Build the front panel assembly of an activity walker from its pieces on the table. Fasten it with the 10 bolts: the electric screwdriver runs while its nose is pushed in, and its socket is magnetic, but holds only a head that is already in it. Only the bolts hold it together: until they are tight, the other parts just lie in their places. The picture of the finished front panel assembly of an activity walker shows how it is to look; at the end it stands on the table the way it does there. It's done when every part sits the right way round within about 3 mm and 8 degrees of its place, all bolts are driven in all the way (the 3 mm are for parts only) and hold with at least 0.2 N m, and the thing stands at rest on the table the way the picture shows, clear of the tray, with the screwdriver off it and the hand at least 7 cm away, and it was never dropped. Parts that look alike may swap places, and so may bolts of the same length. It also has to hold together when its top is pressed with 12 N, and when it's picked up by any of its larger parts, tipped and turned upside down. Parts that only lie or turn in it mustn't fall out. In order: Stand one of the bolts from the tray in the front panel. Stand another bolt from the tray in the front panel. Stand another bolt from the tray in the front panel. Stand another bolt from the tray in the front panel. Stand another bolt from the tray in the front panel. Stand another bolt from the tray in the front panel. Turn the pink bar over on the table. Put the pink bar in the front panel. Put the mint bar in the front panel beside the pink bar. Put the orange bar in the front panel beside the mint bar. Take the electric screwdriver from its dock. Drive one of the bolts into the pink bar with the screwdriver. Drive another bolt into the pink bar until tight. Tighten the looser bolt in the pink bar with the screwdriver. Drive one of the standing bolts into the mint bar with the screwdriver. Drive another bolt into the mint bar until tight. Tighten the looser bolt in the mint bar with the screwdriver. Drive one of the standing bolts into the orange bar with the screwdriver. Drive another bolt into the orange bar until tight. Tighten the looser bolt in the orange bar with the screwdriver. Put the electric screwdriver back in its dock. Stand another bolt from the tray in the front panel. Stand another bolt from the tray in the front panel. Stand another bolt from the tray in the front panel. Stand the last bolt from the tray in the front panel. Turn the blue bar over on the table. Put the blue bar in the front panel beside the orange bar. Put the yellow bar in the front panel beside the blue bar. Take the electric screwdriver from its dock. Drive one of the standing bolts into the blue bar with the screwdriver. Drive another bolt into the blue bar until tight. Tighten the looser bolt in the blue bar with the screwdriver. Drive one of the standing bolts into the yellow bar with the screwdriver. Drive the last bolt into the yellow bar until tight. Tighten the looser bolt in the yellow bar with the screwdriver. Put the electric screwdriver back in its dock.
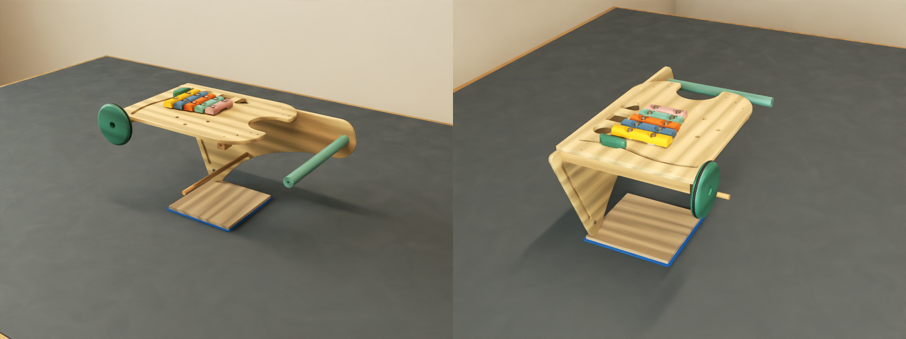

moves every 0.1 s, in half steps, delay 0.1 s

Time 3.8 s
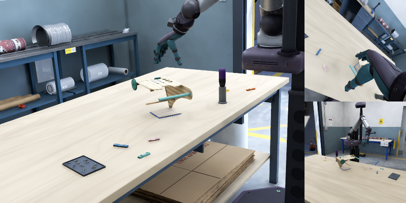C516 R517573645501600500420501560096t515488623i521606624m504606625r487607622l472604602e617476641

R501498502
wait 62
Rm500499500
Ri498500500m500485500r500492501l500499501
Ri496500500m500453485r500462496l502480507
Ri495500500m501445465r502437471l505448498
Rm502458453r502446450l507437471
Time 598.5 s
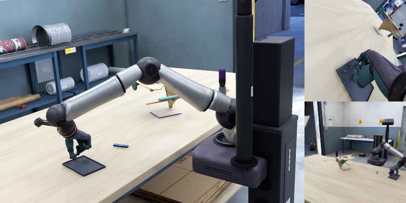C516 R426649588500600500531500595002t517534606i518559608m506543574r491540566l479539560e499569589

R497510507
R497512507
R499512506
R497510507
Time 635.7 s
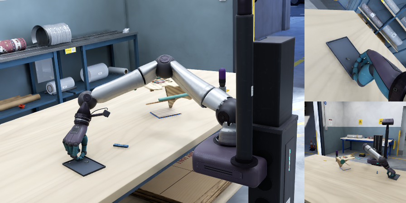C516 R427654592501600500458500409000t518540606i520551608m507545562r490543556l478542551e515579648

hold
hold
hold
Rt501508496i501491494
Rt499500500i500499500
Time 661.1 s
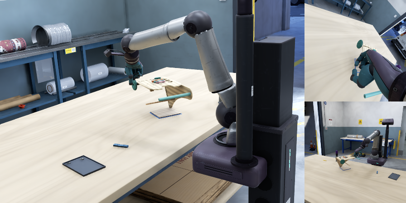C516 R474605681500600500501500600003t518534606i519559608m506544574r490540566l479539560e545533600

R447532387499514498500
R448534388497512499500
R452538390498512501500
R453542392498510501500
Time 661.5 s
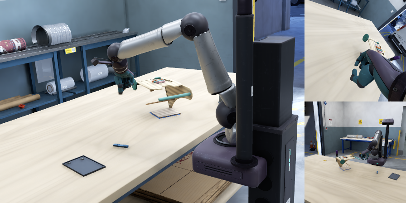C516 R463612659500600500510500600003t518534606i519559608m506544574r490540566l479539560e540535593

R453546392
R450548392
R449548390
R449548390500500500500
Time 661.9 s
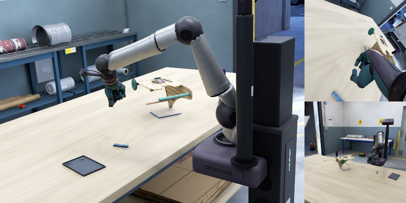C516 R456619642500600500513500599003t518534606i519559608m506544574r490540566l479539560e536537590

R452548390
R454548394
R454546394
R452546395
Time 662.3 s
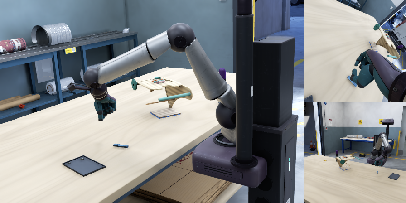C516 R446629621500600500513500599003t518534606i519559608m506544574r490540566l479539560e526543582

R449548394
R449550394
R452550395
R459548405
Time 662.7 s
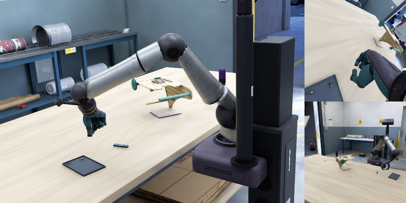C516 R438636605501600500513500599003t518534606i519559608m506544574r490540566l479539560e520549576

R467548417
R476546439
R486542464
R494532487
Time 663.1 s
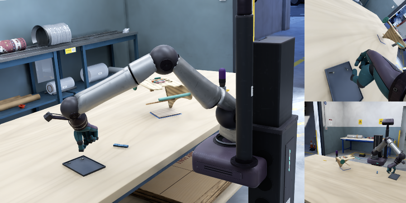C516 R432645592501600500513500599003t518534606i519559608m506544574r490540566l479539560e513557570

R501520497
R502510499
hold
hold
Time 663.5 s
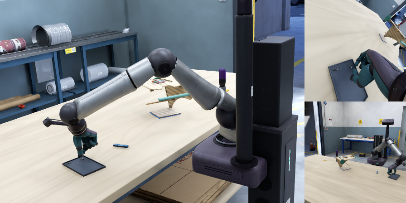C516 R431649591500600500513500599003t518534606i519559608m506544574r490540566l479539560e511560569

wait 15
R501500502
R499504503
R499508506
R498510504
R498512504
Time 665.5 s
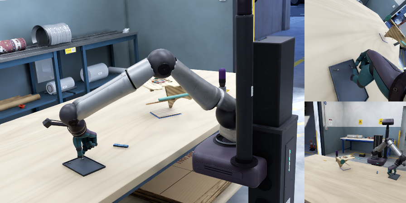C516 R431650591500600500513500599003t518534606i519559608m506544574r490540566l479539560e510560569

R498512504
R496512505
R496510505
R496510505
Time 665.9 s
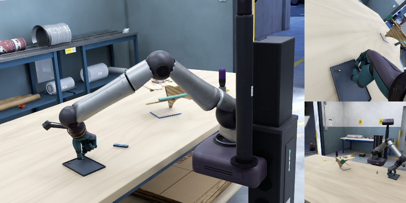C516 R430652592500600500513500599003t518534606i519559608m506544574r490540566l479539560e509561569

R498510504
R498508504
R499506503
hold
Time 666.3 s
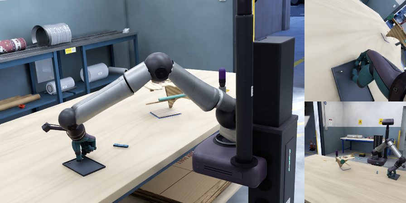C516 R429654592500600500513500599003t518534606i519559608m506544574r490540566l479539560e508563569

R503504501
R503504501
R501506502
R503498501
Ri499501500
R503498501
hold
